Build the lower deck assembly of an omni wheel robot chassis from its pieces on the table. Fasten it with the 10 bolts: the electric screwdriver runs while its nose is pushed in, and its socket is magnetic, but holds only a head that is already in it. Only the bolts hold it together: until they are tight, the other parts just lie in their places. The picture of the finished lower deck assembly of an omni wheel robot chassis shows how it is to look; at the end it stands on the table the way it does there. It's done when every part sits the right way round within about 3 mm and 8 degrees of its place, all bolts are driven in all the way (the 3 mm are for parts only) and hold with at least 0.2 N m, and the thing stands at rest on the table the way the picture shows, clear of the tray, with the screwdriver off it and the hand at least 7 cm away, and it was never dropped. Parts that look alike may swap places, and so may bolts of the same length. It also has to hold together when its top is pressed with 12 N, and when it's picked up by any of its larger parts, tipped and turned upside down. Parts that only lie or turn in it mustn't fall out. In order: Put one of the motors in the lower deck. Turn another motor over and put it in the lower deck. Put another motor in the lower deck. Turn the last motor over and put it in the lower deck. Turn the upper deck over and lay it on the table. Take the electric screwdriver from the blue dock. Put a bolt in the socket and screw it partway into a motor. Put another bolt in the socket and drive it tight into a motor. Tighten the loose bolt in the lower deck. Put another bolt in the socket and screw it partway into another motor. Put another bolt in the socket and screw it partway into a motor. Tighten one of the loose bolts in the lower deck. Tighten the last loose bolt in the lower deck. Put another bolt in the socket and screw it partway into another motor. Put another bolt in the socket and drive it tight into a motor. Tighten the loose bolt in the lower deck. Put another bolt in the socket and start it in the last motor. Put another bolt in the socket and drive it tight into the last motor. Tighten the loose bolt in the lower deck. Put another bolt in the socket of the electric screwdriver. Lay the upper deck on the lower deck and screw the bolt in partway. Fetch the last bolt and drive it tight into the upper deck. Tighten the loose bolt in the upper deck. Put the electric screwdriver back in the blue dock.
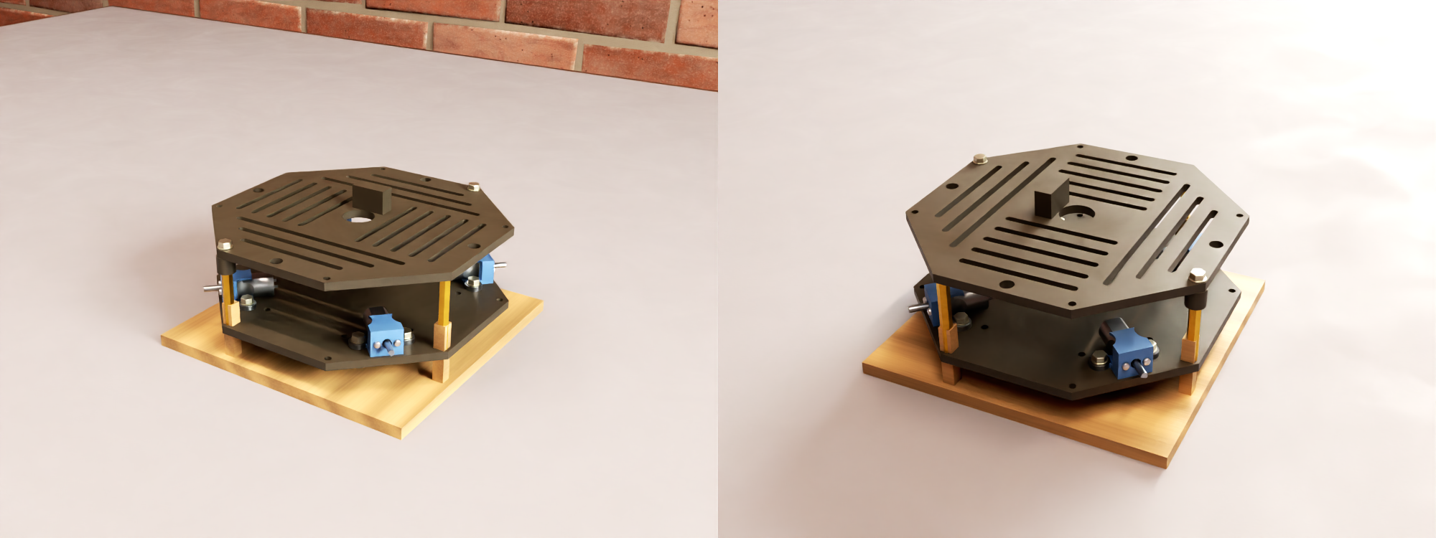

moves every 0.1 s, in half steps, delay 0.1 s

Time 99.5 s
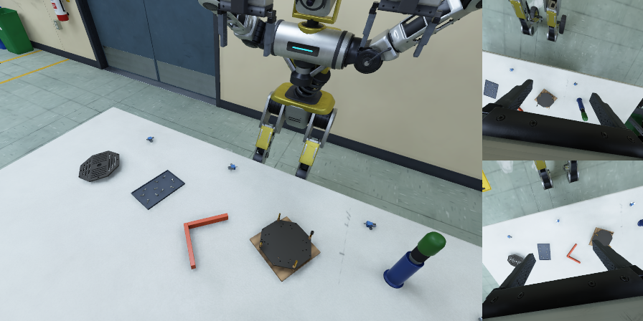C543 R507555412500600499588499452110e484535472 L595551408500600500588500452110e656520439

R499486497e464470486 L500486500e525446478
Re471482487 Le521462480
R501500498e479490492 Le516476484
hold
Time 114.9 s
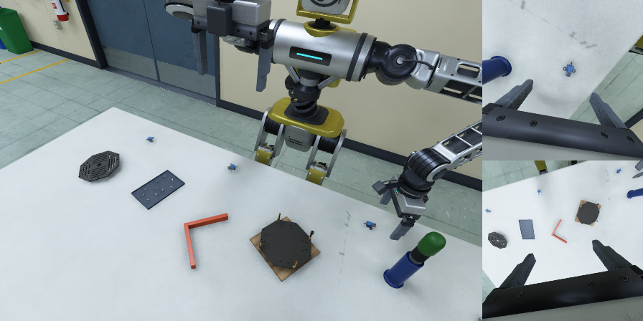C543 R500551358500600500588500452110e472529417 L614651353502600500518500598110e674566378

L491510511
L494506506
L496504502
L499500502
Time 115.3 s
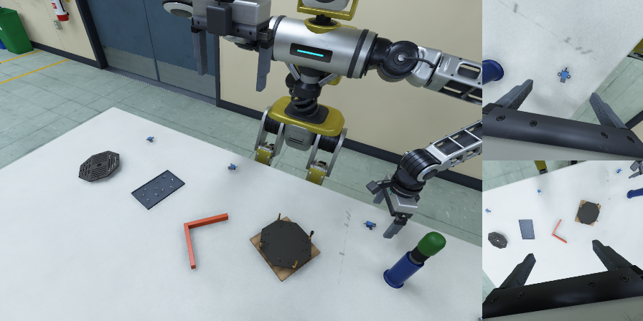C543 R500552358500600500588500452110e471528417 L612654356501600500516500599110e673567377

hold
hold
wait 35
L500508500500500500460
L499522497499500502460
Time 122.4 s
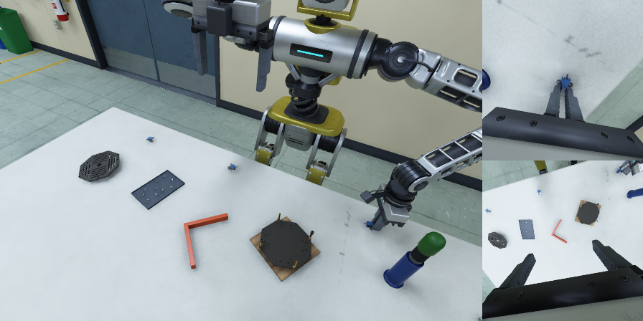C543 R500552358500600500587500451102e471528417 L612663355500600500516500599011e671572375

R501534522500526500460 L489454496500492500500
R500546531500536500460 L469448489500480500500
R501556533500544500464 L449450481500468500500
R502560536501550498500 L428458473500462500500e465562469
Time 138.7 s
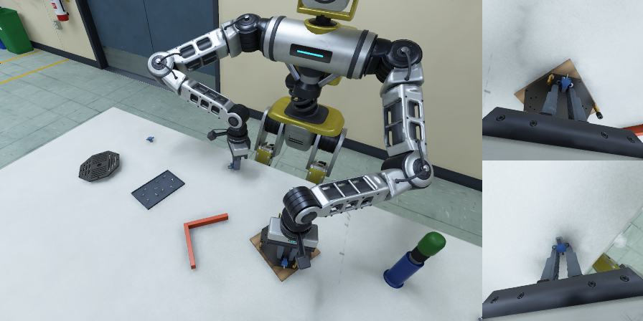C543 R504661416500600499475500597014e444586449 L537658328500600499402500519019e605603354

R505458496500508484500
R505458484501514475500 L500486500
R507462469501516468500 L500472500500500500508
R509466459502520462500 L497454505501506510500
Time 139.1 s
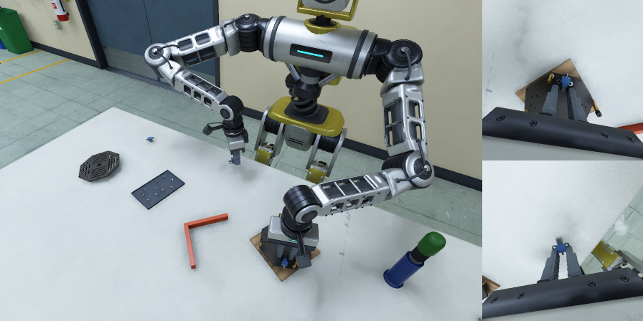C543 R505654414514599499483503598014e442582454 L538656328500600499402500519019e605603354

R509468454504522458500 L493442512501514522500
R510468452506522452500 L491442527499518532500
R510466452509524447500 L487448548498522538500
R510464452513526443500 L485452561496528546500
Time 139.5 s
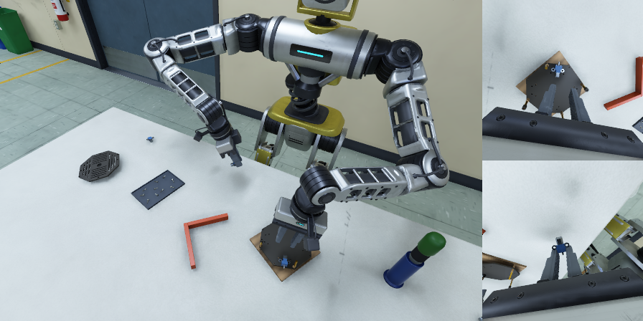C543 R507646403546589498500502600014e440579460 L536644333481598500406482530027e613602353

R510462452515526439500 L484452565493532554500
R510460452519524437500 L486450566490532559500
R510458452523520434500 L485448568485532563500
R508456451526518434500 L484446570481528563500
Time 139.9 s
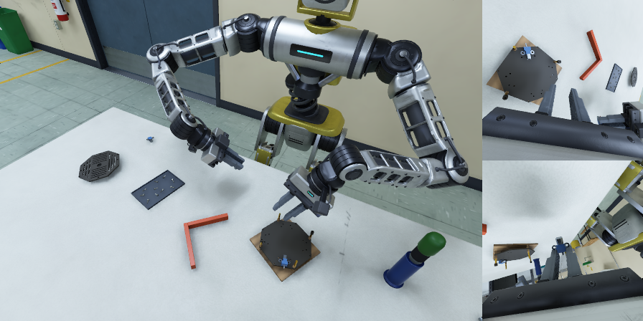C543 R510637391585553496517481597014e442586459 L532632349438578503436447556027e635606361

R506454452527514435500 L485444568478524559500
R504454451525510438500 L486444566480520553500
R504456451525506443500 L490448564481516547500
R503458453525502447500 L488458556484512539500
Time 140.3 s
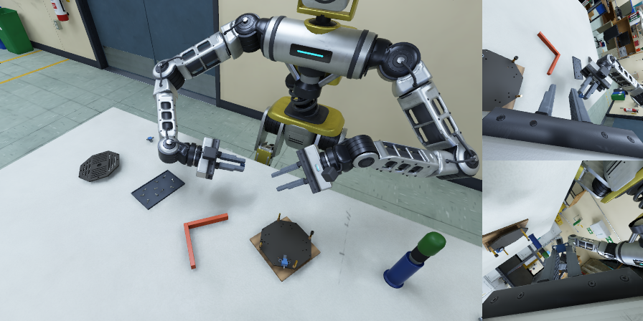C543 R510628382599515495511458590014e446594453 L529621363414551504466438571027e645607368

R500458453522500452500 L480470544486508531500
R498460452519500457500 L476486528493504519500
R497462454516498461500 L477502512
R506466464514496469500 L483506501
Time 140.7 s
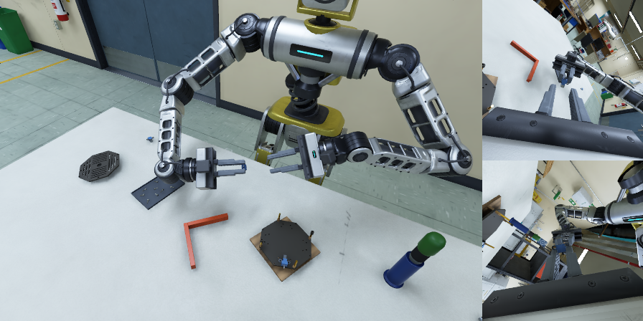C543 R510619371598480495493443582014e454601442 L525615371406534505482440578027e648611374

R517474475512496477500
R522482487507498485500
R519490495
R512494500
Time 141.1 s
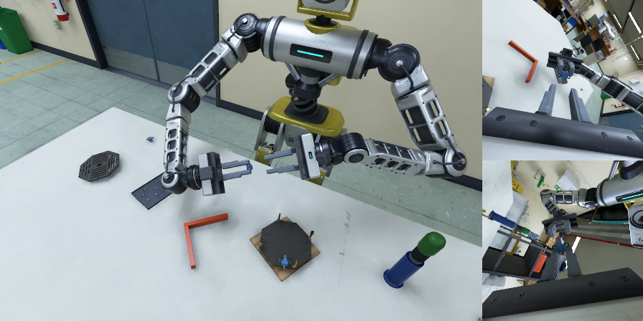C543 R513613367594466495482440578014e460605436 L524616371406534505482439578027e645613374

hold
hold
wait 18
L495502501
L482506503499500502500
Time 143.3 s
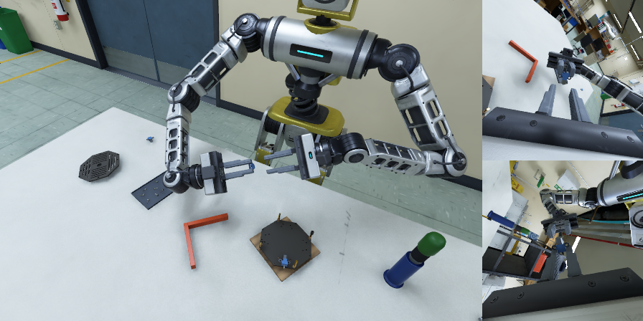C543 R514613367594466495482440578014e460605436 L524616371406534505482439577027e645613374

L470510503
L470512503501498503500
L475510503
L477508503500500500500
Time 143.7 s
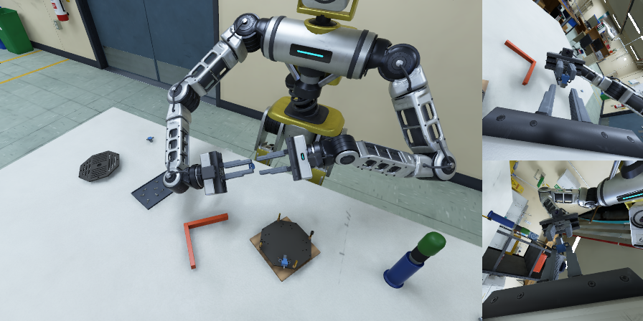C543 R514613367594466495482440578014e460605436 L518618371406533505483439578027e640617375

L480504502
L490504501
L498502499500500500473
hold
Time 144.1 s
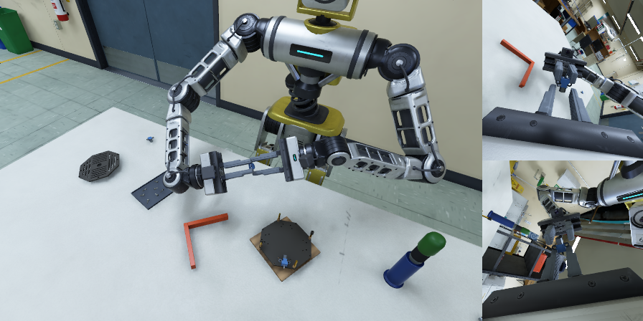C543 R514613367594466495482440578014e460605436 L514619372406533505483439577027e636620376

hold
hold
hold
hold
hold
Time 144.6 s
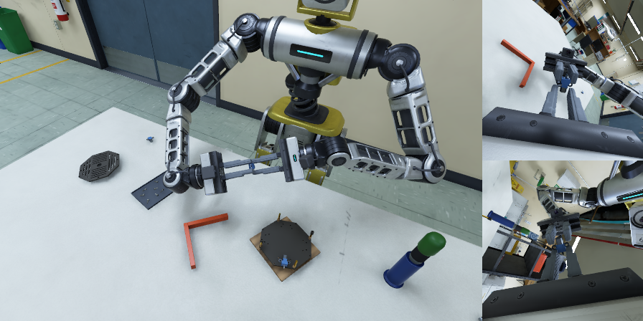C543 R514613367594466495482440578014e460605436 L515619372406533505483439578011e636620376

hold
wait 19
R500500500500500500514
R500500500500500500513
hold
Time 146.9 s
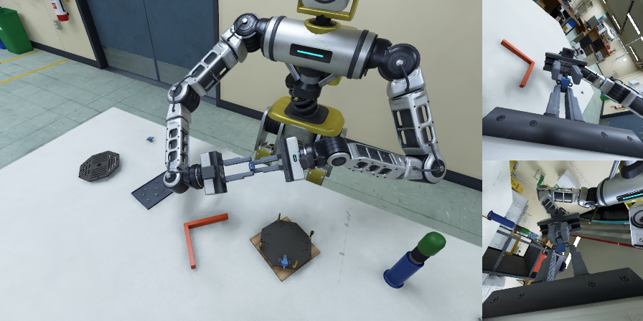C543 R514613367594466495482440578028e460605436 L515619372406533505483439578011e636620376

hold
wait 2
R490504501
R473512502501500503500
R455514517499500509500 L507496500
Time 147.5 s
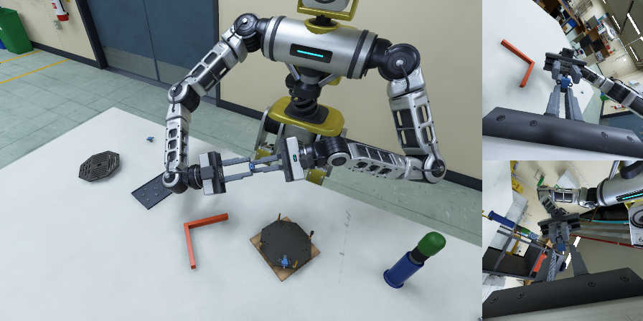C543 R513614367594466495482440578027e460605436 L515619372406533505483439578011e636620376

R440514541500500519500 L522492499
R433512560501500526500 L520498491494502494500
R432512571501500533500 L498514473487504483500
R431514573501500538500 L473528456481508470500
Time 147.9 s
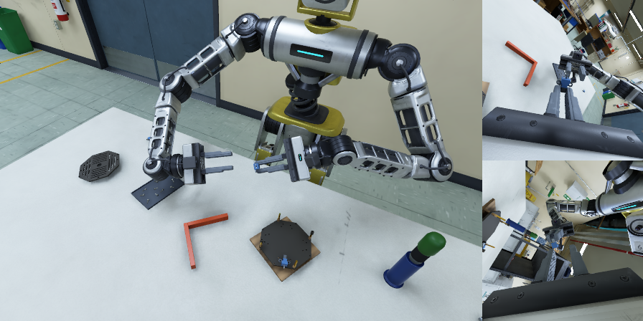C543 R498617379599486495495437577027e450597448 L517620369408539504480444581011e637617373

R430514574500500539500 L459536448476512462500
R428516573501500545500 L461542444473518456500
R427518575501498549500 L470542445470522449500
R425518574501498552500 L490542447468528444500
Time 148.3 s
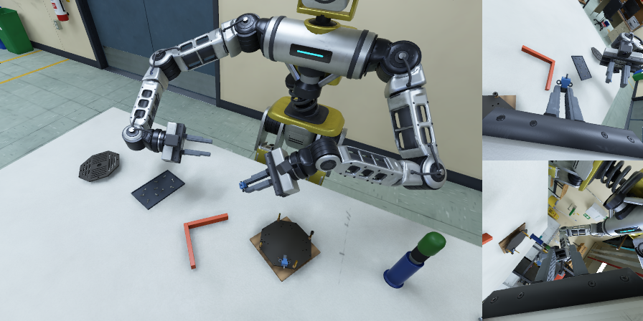C543 R483620393599515494514438577027e443588461 L510628358423564505477465591011e624613363

R422518575502498555500 L510542452469532439500
R421516574502498559500 L533542457473536440500
R421516574501498561500 L555540459478536443500
R418516574502498559500 L568540461483534448500
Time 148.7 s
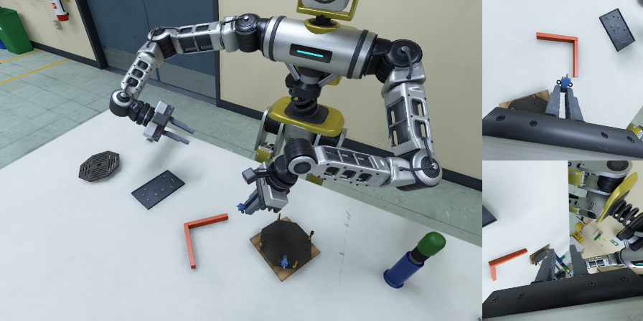C543 R464624412580560495542451577027e439573482 L516638347465594502496496600011e606598351

R416514573502498559500 L573542464488532453500
R415512572503498558500 L561546472493526461500
R416512573503498553500 L540552484496520467500
R416510573502498550500 L517550494497514477500
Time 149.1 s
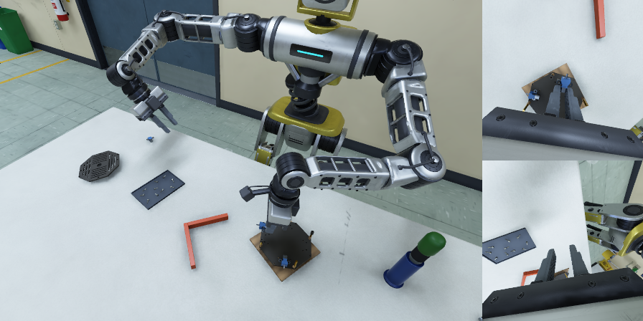C543 R445627428547588497558472577027e443565497 L528649341496600501517500599011e602595349

R416510573503498546500 L505538499
R418508574503498542500 L503524499
R418506574502498539500 L500510500500500500500
R426510570501500533500e526484542
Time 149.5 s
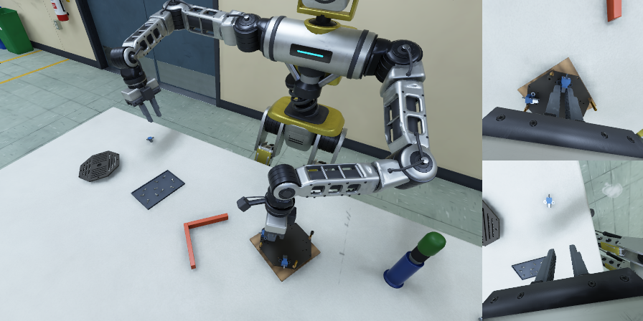C543 R429629443519598499563489577027e448560506 L529654340500600500519500598011e601596350

R437518558502500527500
R460524536502500520500
R484532516500500512500
R496528502
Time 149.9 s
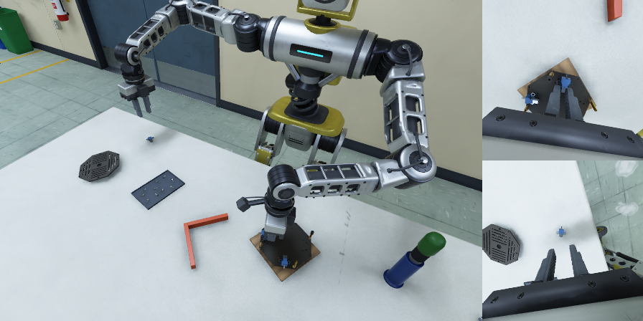C543 R417633454501600500564500577027e452557513 L529654340500600500519500598011e600596350

R500514500
R500502500502500501500
hold
R501500498
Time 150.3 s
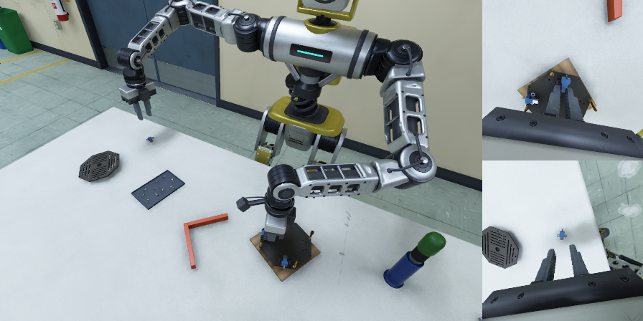C543 R417636454499600500564500577027e452557513 L529654340500600500519500598011e600596350

hold
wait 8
L500502500
L500508500
L500514500500498500500
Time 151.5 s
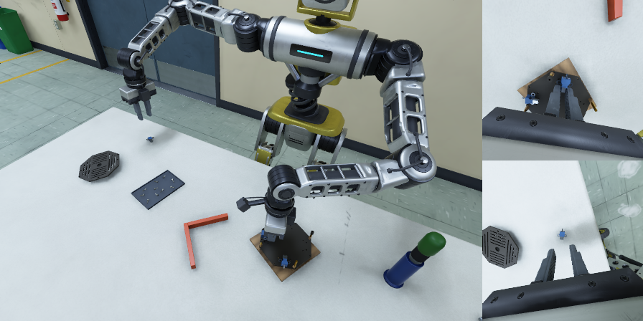C543 R417636454499600500564500577027e452558512 L529655340500600500519500598011e600596350

L500514500
L500510500
L500508500
L500508500
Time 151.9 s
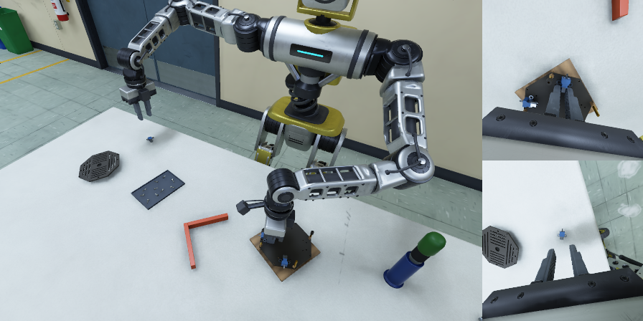C543 R417636454499600500564500577027e452558512 L529657340500600500518500598011e600597351

hold
hold
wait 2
Le500494496
hold
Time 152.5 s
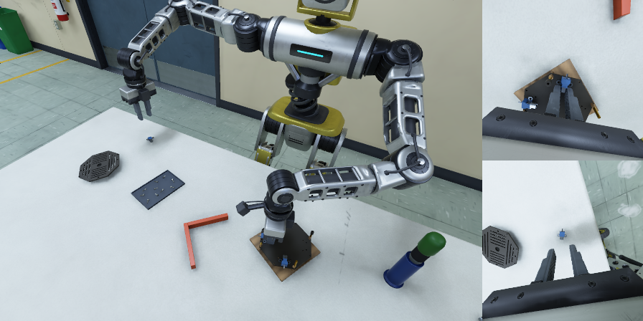C543 R417636454499600500564500577027e452558512 L529658340500600500518500598011e600597351

hold
hold
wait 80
L500500500500500500515
L500500500500500500508
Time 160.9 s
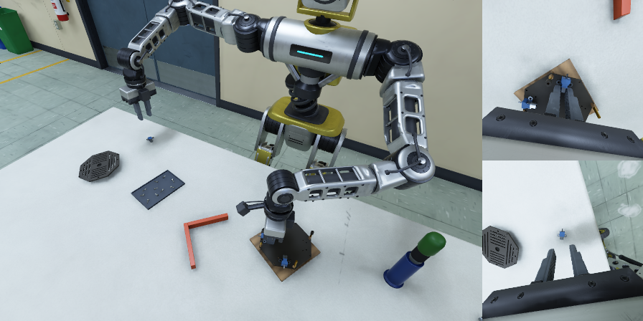C543 R417636454499600500564500577027e452558512 L529658340500600500518500598011e600597351

hold
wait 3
L500498500
L500480500
L502460497500496500508
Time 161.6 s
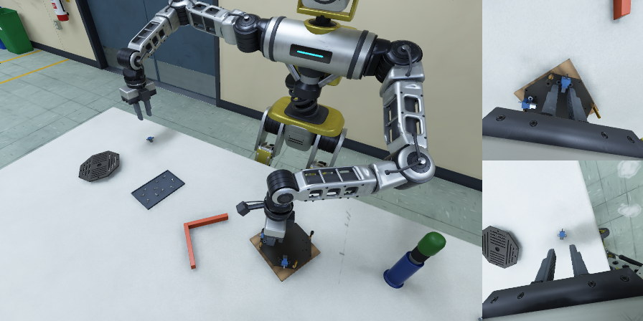C543 R417636454499600500564500577027e452558512 L529658340500600500518500598019e600597350

L510444487500490500500
L522438476500484500500
L538442455500480500500
L551452438500478500500
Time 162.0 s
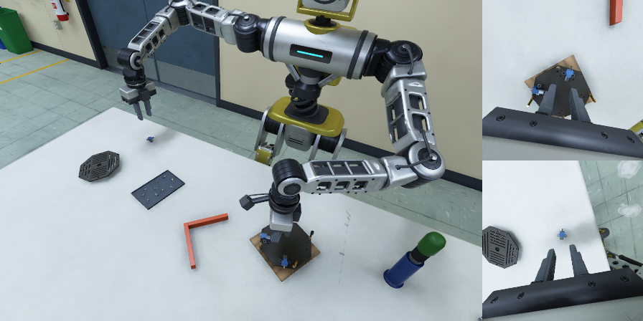C543 R417636454499600500564500577027e452558512 L532647337500600500511500599027e603592348

L558458430500478500500
L562458428500476500500
L562458428500472500500
L562462428500470500500
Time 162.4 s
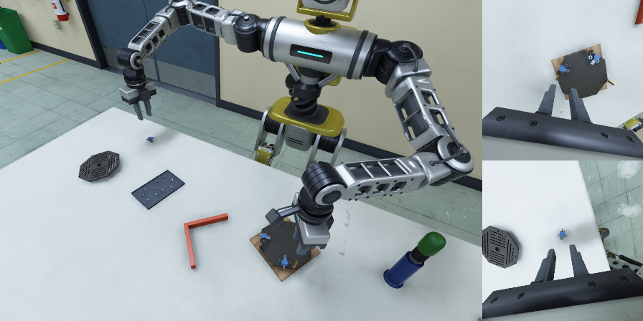C543 R417636454499600500564500577027e452558512 L544636323500600500494500600027e613586345

L561464429500468500500
L563464433501466498500
L565468439500466500500
L566474444498464499500
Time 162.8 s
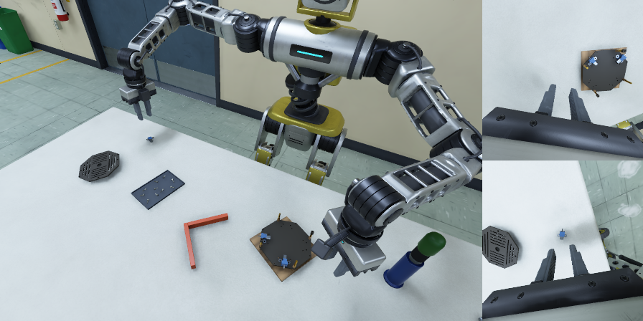C543 R417636454499600500564500577027e452558512 L558628307500600500469500595027e619581344

L569480451498460499500
L571486456500460500500
L574492463500460500500
L575496468500458500500
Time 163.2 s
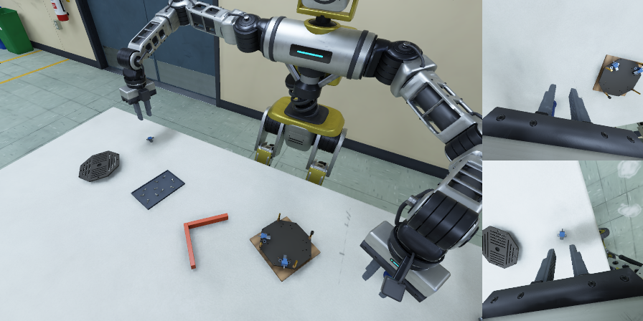C543 R417636454499600500564500577027e452558512 L573623296500600500443500582027e626578345

L578504475500458500500
L581512481498460499500
L583518487498462499500
L584522492500462500500
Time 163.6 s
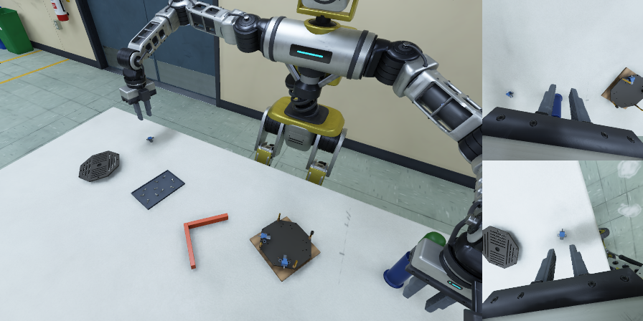C543 R417636454499600500564500577027e452558512 L593624290500600499418500557027e637577348

L587530499500464500500
L590534502500466500500
L591538508500468500500
L592540513500470500500
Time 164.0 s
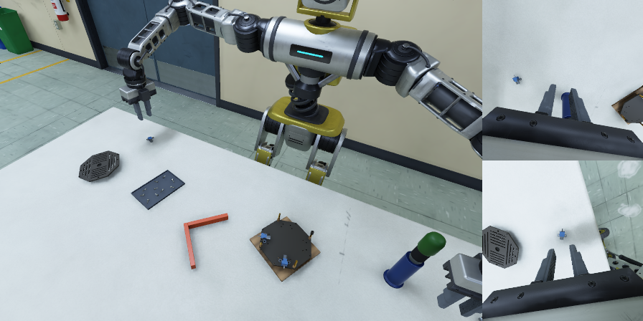C543 R417636454499600500564500577027e452558512 L610630289500600500406500535027e646578352

L592542513500474500500
L593542512500476500500
L593544512500476500500
L591542512500478500500
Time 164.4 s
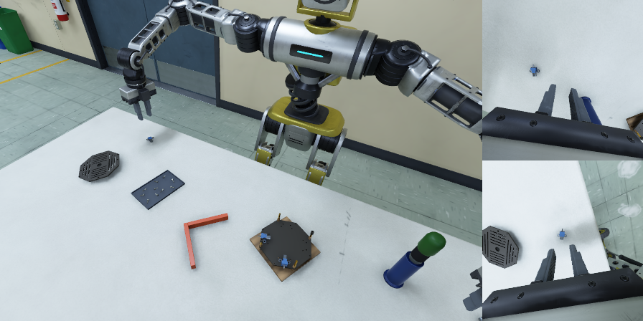C543 R417636454499600500564500577027e452558512 L631639292500600500401500515027e656578360

L577542511500480500500
L558544509500484500500
L532542505501490498500
L511534502
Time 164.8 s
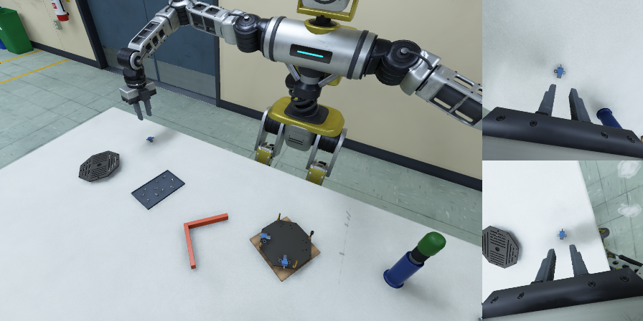C543 R417636454499600500564500577027e452558512 L648649295499600500400499499027e661578364

L500520500
L500506500
hold
hold
hold
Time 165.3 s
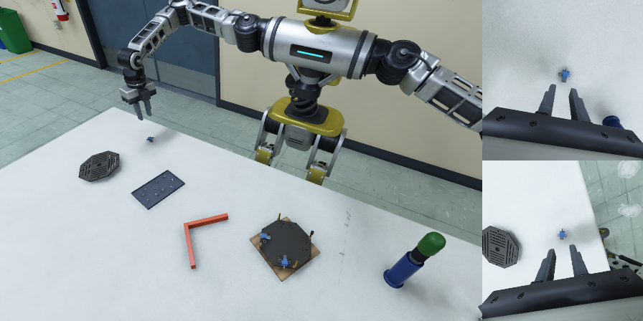C543 R417636454499600500564500577027e452558512 L649654295500600500400500497027e660580364

hold
L500500500
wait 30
L501508498499498502500
L499524497499496502500
L498532496500496500500
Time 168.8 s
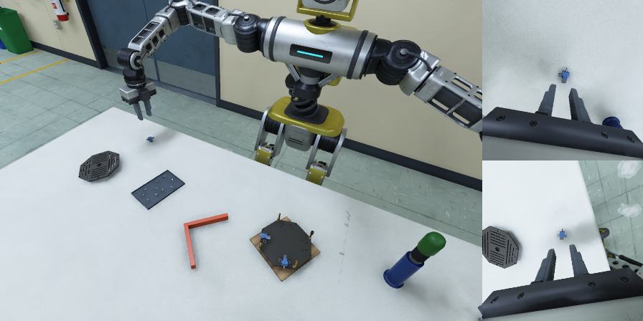C543 R417636454499600500564500577027e452558512 L650655295500600500400500496027e660580363

L499532497
L501526498
L500524500
L500516500
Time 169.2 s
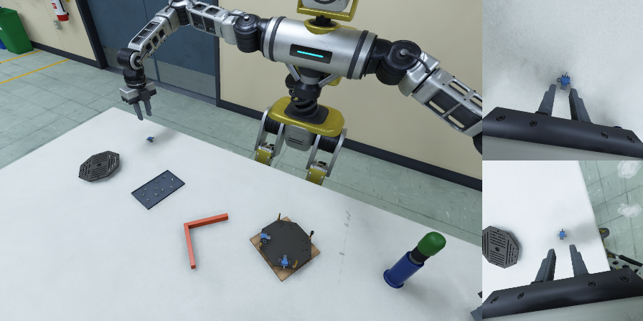C543 R417636454499600500564500577027e452558512 L649662294500600500400500495027e657584362

hold
L501500498500500500473
L501500498
hold
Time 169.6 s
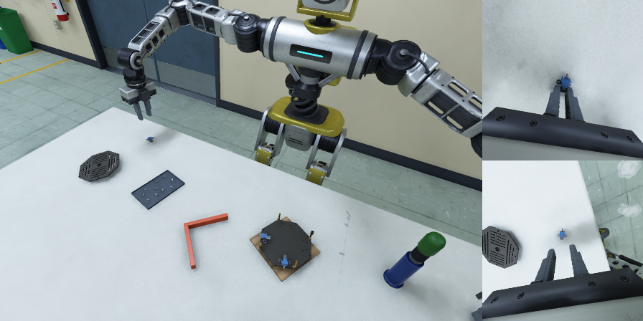C543 R417636454499600500564500577027e452558512 L649663294500600500400500495011e656585362

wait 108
R500500500500498500500 L500498500
R500502500500492500500 L500482500
R499504502500484500500 L497464501500502500500
R496508502500472500500 L481450500500516500500
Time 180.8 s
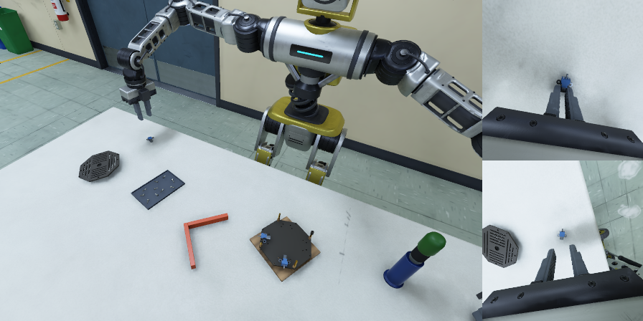C543 R417636454499600500561500579027e452558512 L649662294500600500400500495011e657584362

R496512502500460500500 L462442498500528500500
R499512502500450500500 L438444495500536500500
R498512503500444500500 L421452495500542500500
R498512503500436500500 L413454497500546500500
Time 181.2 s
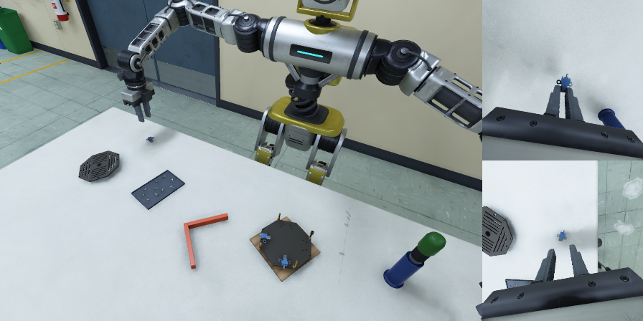C543 R417638454500600500536500593027e452558512 L641650293500600499401500514011e658580362

R498514503500430500500 L410454498502546501500
R498514503500424500500 L410454498502550501500
R498514503500416500500 L413454497500556500500
R498512503500412500500 L415454498500560500500
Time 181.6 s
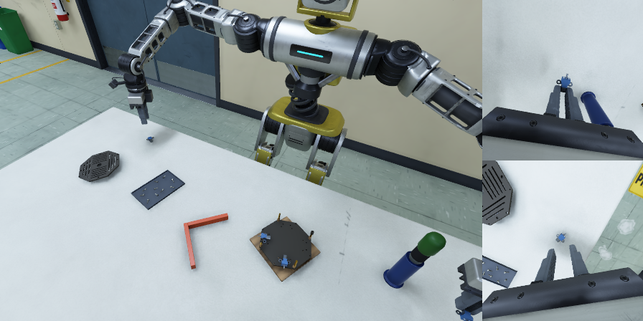C543 R416641455500600500484500599027e451558511 L621640293500600500413500549011e653579357

R498512503500408500500 L415458498500564500500
R497512501500406500500 L416464503500568500500
R496512502500408500500e498508499 L418468509500570500500
R498512503500410500500 L421472515500572500500
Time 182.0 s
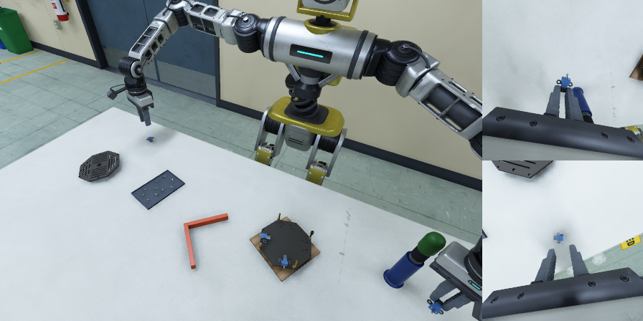C543 R416644455500600500424500565027e450558510 L602630293500600500446500584011e644579352

R498512503500414500500 L424478522500576500500
R498512503500422500500 L428486527502578501500
R496512502500428500500 L429494532502578501500
R498514503500434500500 L431500540500578500500
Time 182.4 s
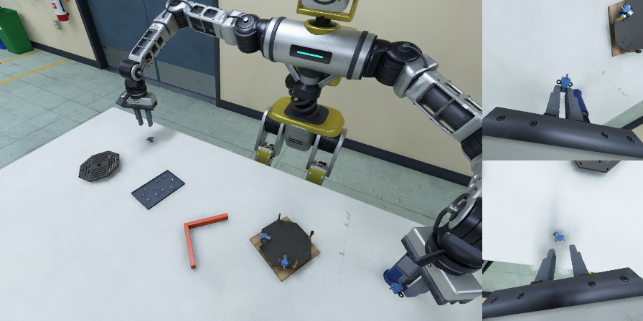C543 R415647456500600500400500506027e450559510 L585625297500600500502500600011e636578348

R499514502500440500500 L434506547500578500500
R500512500500448500500 L439512555502576501500
R500512500500454500500 L441518560502572501500
R500514500500468500500 L442524565500568500500
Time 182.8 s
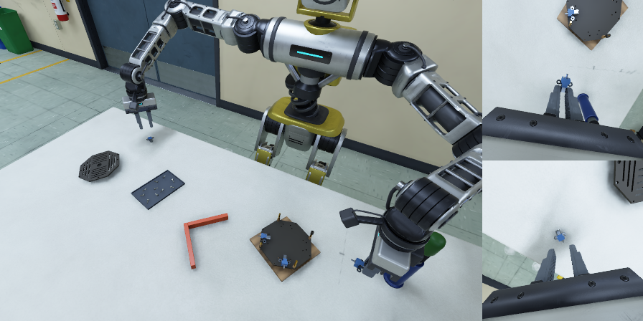C543 R415650456500600500408500460027e449560509 L571626307500600500558499581011e631579346

R500514500500486500500 L446530570500566500500
R500512500500496500500 L449532574502562501500
R500510500 L450536575502556501500
R500508500 L449538577500552500500
